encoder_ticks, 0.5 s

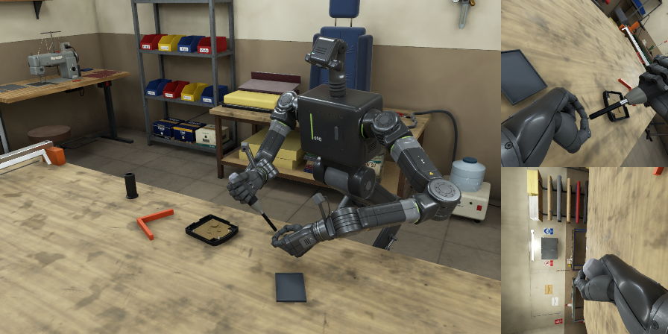R joints 51 -1 -45 91 -23 -39 171, 644 119 241, 52 76 40, 84 -35 -42, 0, tips 35 64 103, 20 37 68, 5 36 68, -9 32 64, -22 30 63. L joints 57 56 -55 92 112 -41 47, 554 168 63, -14 -94 -30, -91 1 42, 0, tips 17 -39 106, 19 -51 108, 7 -45 63, -10 -43 56, -22 -42 51. Torso joints 184. Base. Camera 1341 903 734, -63 -68 -39, -73 69 -2
2631,2032,1532,3081,1785,1603,3999,0,35,64,103,20,37,68,5,36,68,-9,32,64,-22,30,63,2691,2689,1420,3096,3322,1586,2582,0,17,-39,106,19,-51,108,7,-45,63,-10,-43,56,-22,-42,51,184,0,0,2048

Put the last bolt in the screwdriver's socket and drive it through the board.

2633,2030,1531,3082,1792,1595,3996,0,34,67,101,22,46,57,5,44,59,-10,43,53,-22,41,47,2738,2579,1446,2879,3464,1309,2446,0,18,-45,102,20,-46,105,7,-44,63,-10,-43,56,-21,-42,51,184,0,0,2048
